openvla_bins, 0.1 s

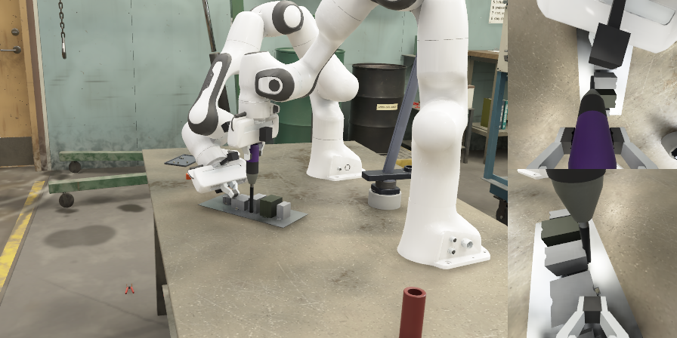R -61 72 1691, 51 73 -45, -78 18 -60, 0. L -2 -44 1599, -2 96 28, 58 -21 79, 37. Camera 1346, 1 -96 -27

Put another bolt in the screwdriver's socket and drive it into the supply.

128 128 128 128 128 128 1 128 126 128 128 128 128 0
